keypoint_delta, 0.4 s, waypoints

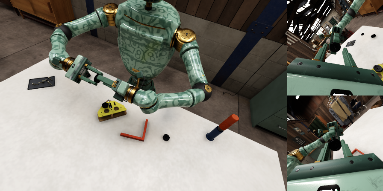R -142 402 418, 89 0 -45, -39 50 -77, 37. L -112 400 406, -90 0 44, 22 87 45, 50. Base. Camera 711, 11 75 65, 99 -14 0

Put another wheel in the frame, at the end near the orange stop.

R508503506495541491499527512 L532507491511532496494537499 B500500500
